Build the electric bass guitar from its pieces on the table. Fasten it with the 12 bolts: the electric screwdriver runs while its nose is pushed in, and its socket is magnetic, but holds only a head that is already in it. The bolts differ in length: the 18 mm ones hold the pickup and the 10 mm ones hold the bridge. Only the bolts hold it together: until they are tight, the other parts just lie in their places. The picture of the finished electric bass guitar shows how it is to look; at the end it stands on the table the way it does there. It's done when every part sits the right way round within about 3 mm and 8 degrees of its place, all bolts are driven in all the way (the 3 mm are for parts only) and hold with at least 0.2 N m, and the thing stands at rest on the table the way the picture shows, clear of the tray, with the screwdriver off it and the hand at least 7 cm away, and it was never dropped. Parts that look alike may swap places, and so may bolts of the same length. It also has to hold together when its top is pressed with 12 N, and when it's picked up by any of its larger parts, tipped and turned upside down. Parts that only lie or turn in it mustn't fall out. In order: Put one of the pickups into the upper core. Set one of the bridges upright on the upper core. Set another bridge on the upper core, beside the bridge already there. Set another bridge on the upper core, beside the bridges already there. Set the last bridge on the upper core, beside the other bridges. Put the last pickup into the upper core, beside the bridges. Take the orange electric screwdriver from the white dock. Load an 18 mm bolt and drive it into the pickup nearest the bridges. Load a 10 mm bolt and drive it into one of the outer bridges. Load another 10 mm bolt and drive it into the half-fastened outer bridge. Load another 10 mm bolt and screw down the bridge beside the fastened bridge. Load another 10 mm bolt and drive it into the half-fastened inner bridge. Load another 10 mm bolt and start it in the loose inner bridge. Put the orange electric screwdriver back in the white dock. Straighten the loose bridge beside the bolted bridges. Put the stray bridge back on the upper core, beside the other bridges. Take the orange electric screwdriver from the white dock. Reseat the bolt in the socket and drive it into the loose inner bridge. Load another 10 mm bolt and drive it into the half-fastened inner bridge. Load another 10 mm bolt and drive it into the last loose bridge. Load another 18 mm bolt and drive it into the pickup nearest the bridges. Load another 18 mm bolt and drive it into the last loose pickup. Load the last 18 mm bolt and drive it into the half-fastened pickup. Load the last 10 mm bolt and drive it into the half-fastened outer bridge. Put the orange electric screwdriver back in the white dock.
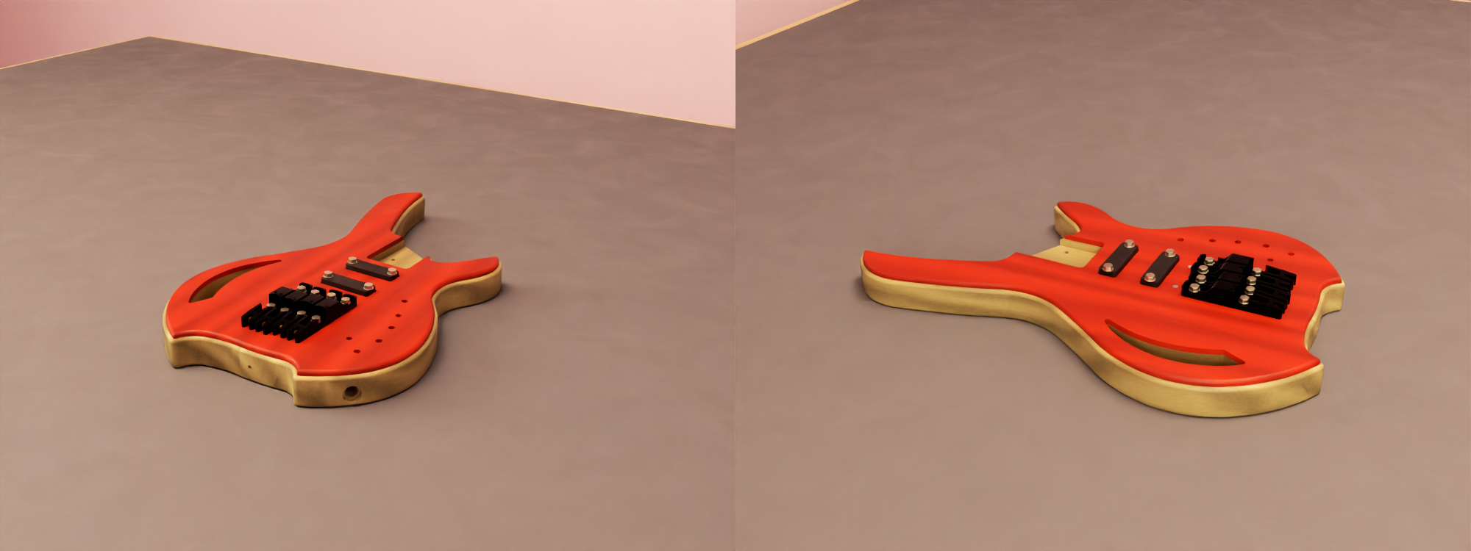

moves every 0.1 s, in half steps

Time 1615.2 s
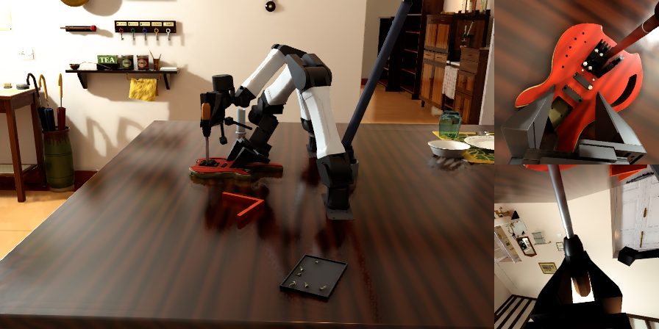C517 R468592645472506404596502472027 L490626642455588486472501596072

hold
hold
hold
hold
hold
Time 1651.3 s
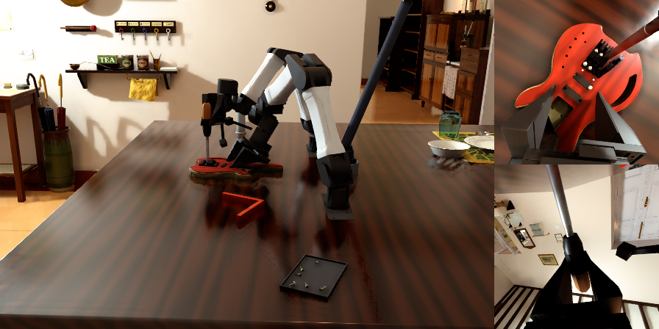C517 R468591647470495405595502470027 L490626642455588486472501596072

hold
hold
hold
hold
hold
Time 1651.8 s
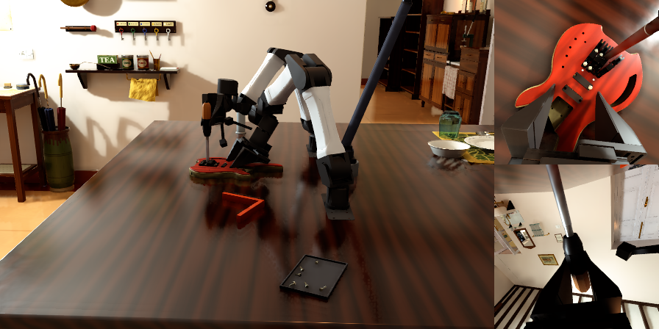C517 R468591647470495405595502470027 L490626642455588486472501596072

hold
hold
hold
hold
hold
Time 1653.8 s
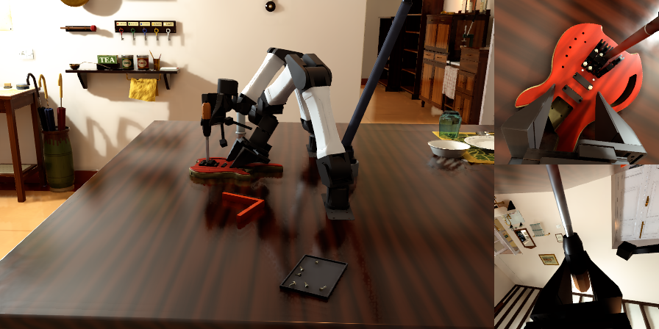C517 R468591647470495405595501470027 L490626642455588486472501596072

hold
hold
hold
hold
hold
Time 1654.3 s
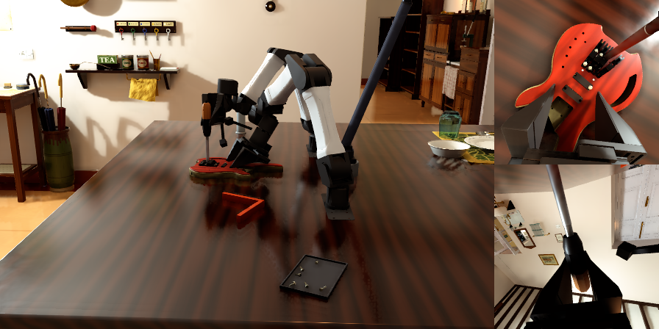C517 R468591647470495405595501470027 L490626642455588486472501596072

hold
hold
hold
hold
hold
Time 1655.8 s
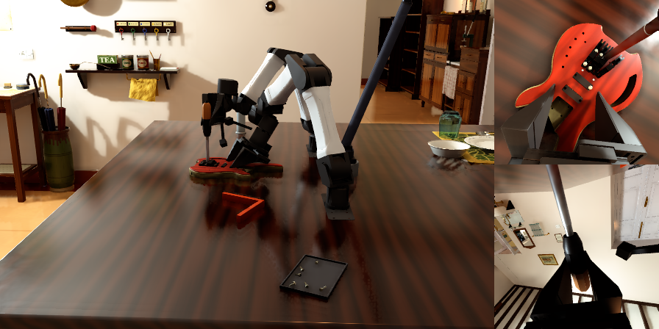C517 R468591647470495405595502470027 L490626642455588486472501596072

hold
hold
hold
hold
hold
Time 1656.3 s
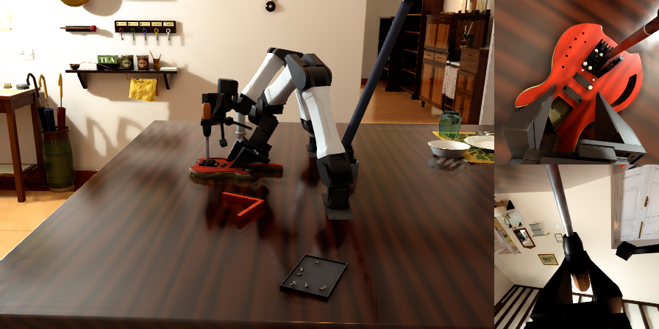C517 R468591647470495405595502470027 L490626642455588486472501596072

hold
hold
hold
hold
hold
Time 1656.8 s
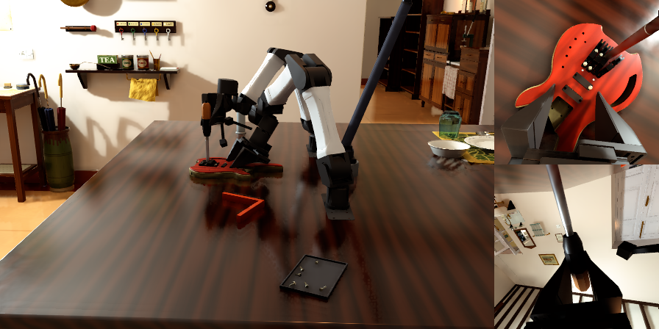C517 R468591647470495405595501470027 L490626642455588486472501596072

hold
hold
hold
hold
hold
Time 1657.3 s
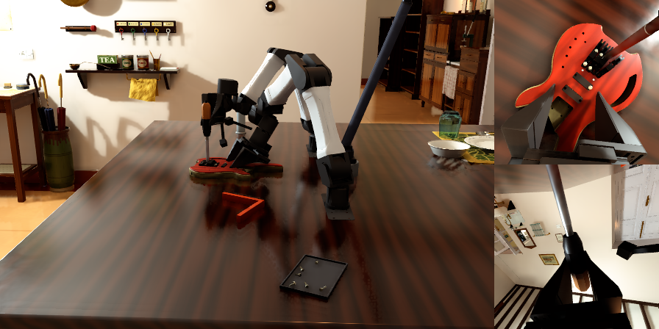C517 R468591647470495405595501469027 L490626642455588486472501596072

hold
hold
hold
hold
hold
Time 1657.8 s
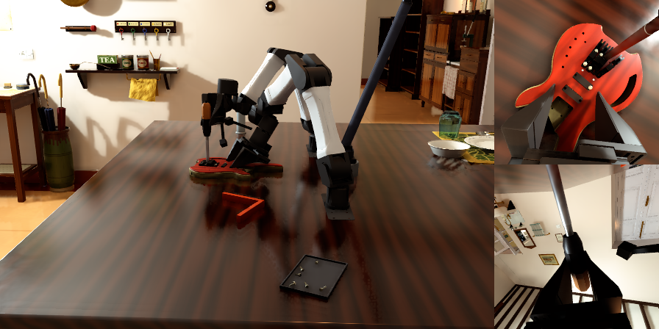C517 R468591647470495405595501470027 L490626642455588486472501596072

hold
hold
hold
hold
hold
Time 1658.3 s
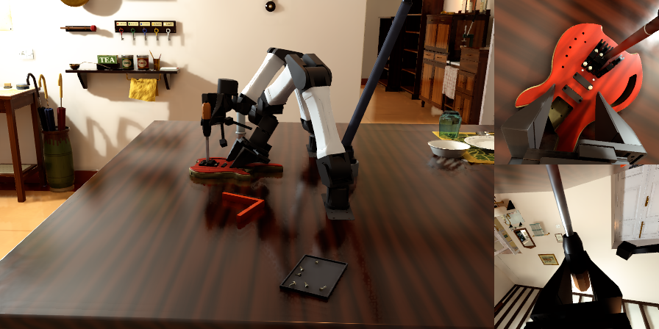C517 R468591647470495405595501470027 L490626642455588486472501596072

hold
hold
hold
hold
hold
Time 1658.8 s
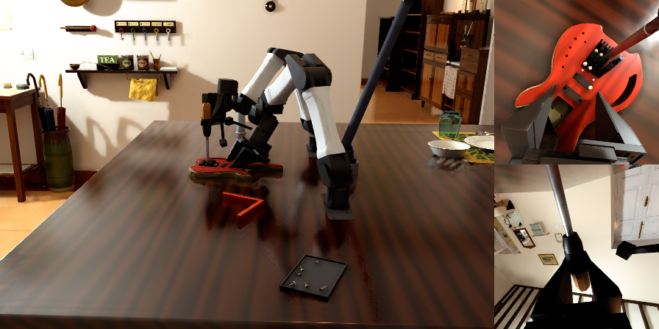C517 R468591647470495405595501470027 L490626642455588486472501596072

hold
hold
hold
hold
hold
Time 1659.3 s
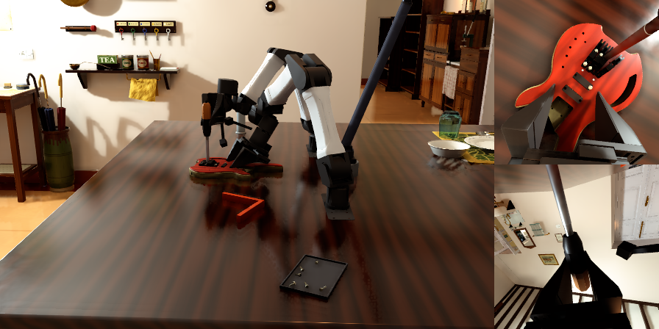C517 R468591647470495405595501470027 L490626642455588486472501596072

hold
hold
hold
hold
hold
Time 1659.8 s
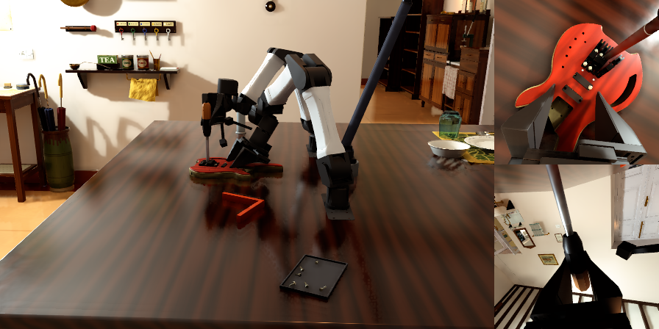C517 R468591647470495405595501470027 L490626642455588486472501596072

hold
hold
hold
hold
hold
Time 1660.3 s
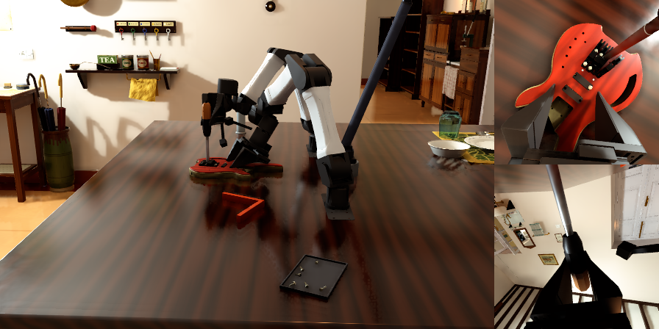C517 R468591647470495405595501470027 L490626642455588486472501596072

hold
hold
hold
hold
hold
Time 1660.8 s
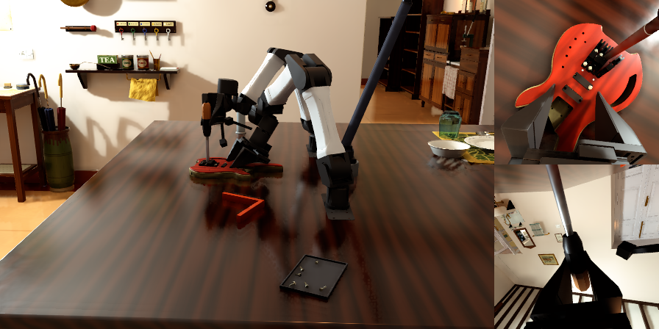C517 R468591647470494405595501470027 L490626642455588486472501596072

hold
hold
hold
hold
hold
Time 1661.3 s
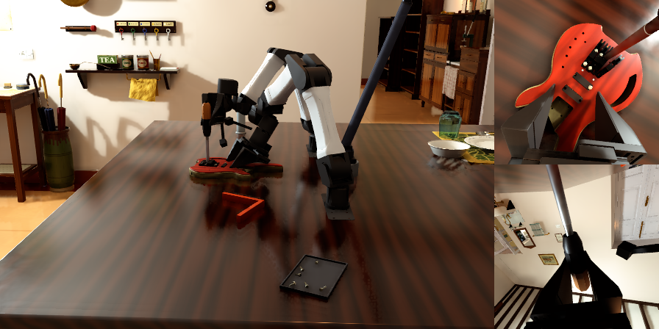C517 R468591647470494405595501470027 L490626642455588486472501596072

hold
hold
hold
hold
hold
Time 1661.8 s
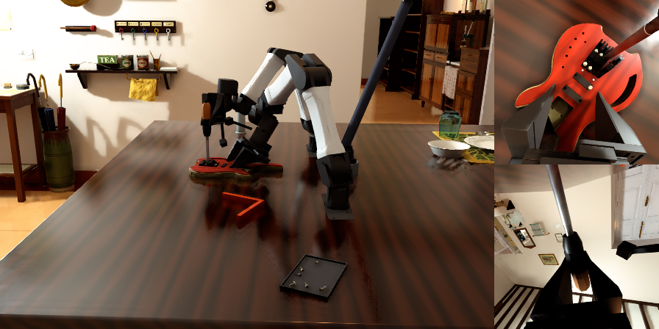C517 R468591647470494405595501470027 L490626642455588486472501596072

hold
hold
hold
hold
hold
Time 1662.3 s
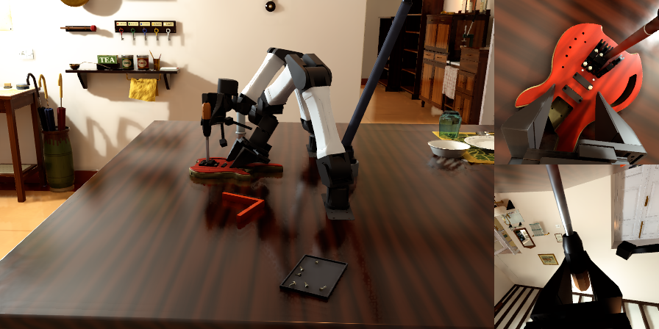C517 R468591647470494405595501470027 L490626642455588486472501596072

hold
hold
hold
hold
hold
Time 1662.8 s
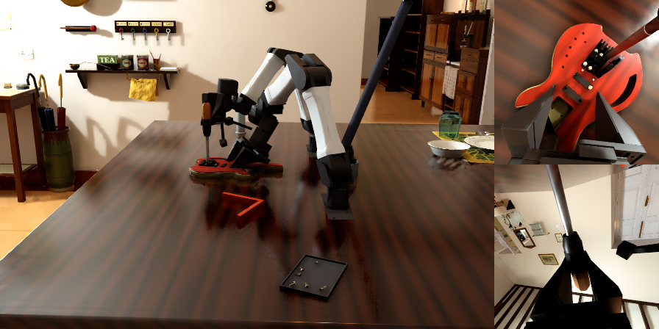C517 R468591647470494405595501470027 L490626642455588486472501596072

hold
hold
hold
hold
hold
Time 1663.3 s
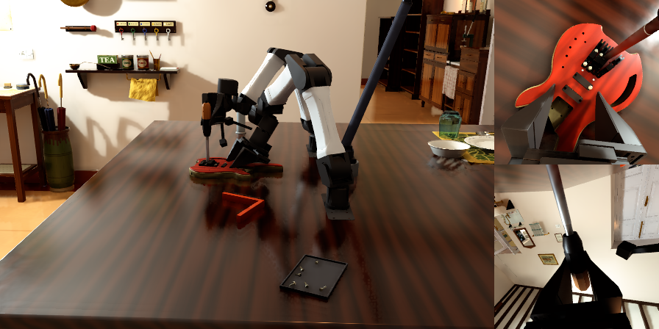C517 R468591647470494405595501470027 L490626642455588486472501596072

hold
hold
hold
hold
hold
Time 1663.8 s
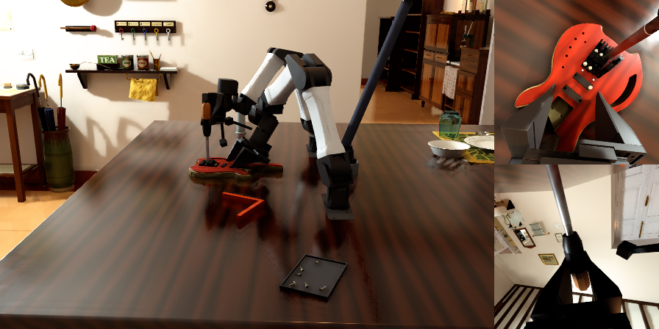C517 R468591647470494405595501470027 L490626642455588486472501596072

hold
hold
hold
hold
hold
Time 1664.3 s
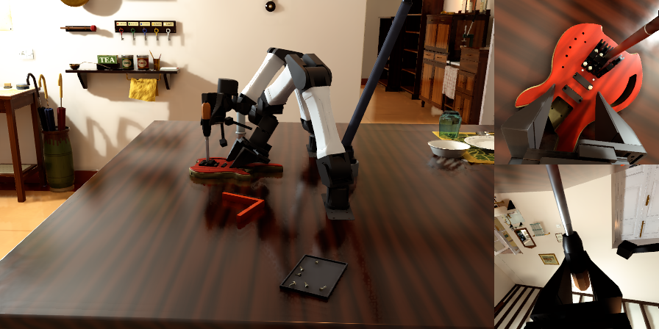C517 R468591647469494405595501469027 L490626642455588486472501596072

hold
hold
hold
hold
hold
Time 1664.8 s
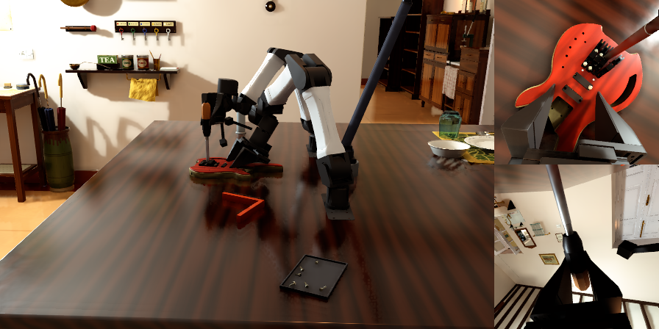C517 R468591647469494405595501469027 L490626642455588486472501596072

hold
hold
hold
hold
hold
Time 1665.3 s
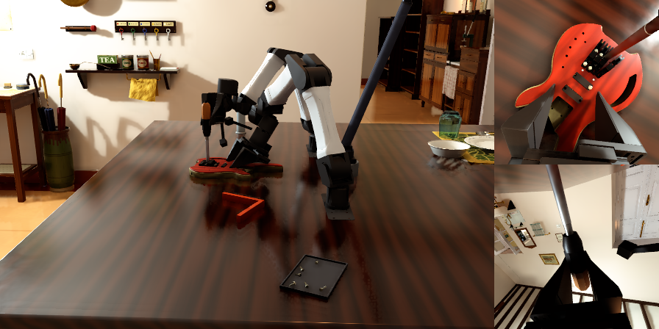C517 R468591647469494405595501469027 L490626642455588486472501596072

hold
hold
hold
hold
hold
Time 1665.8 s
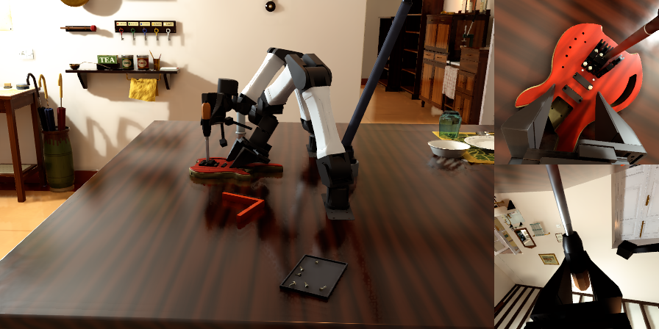C517 R468591647470494405595501469027 L490626642455588486472501596072

hold
hold
hold
hold
hold
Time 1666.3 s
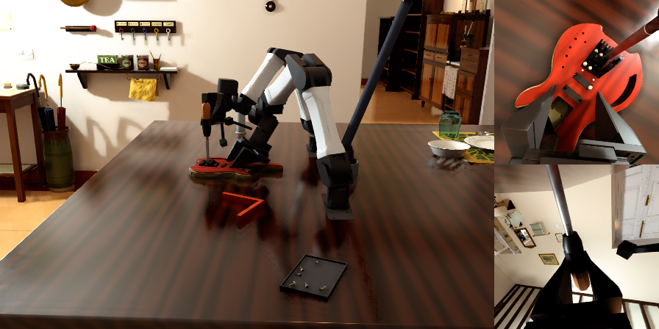C517 R468591647470494405595501469027 L490626642455588486472501596072

hold
hold
hold
hold
hold
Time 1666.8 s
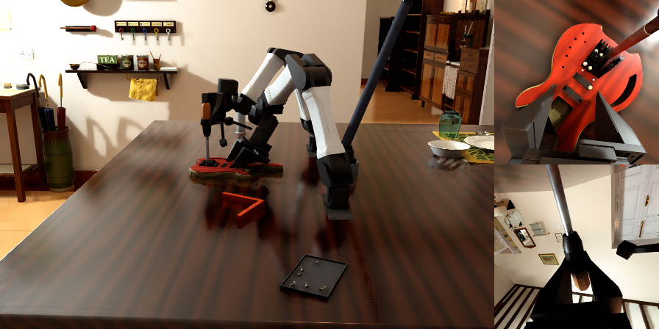C517 R468591647470494405595501470027 L490626642455588486472501596072

hold
hold
hold
hold
hold
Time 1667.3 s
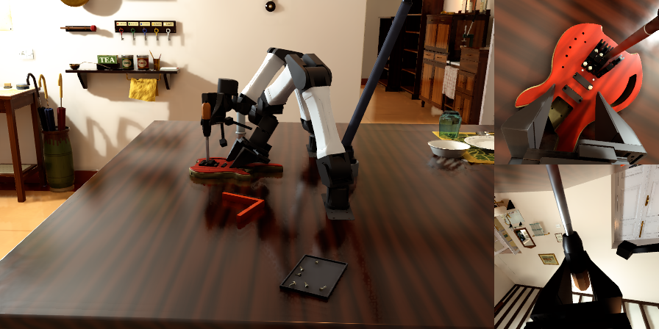C517 R468591647470494405595501470027 L490626642455588486472501596072

hold
hold
hold
hold
hold
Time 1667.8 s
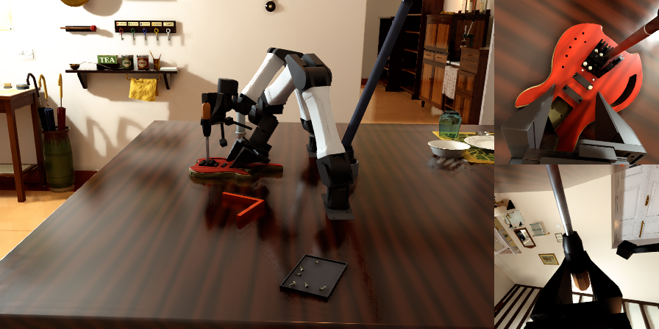C517 R468591647470494405595501470027 L490626642455588486472501596072

hold
hold
hold
hold
hold
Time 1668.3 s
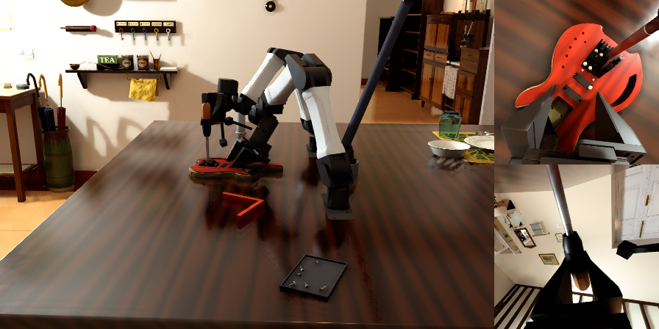C517 R468591647470494405595501469027 L490626642455588486472501596072

hold
hold
hold
hold
hold
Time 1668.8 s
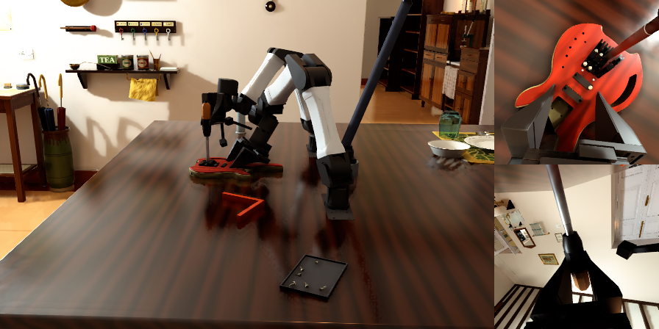C517 R468591647470494405595501470027 L490626642455588486472501596072

hold
hold
hold
hold
hold
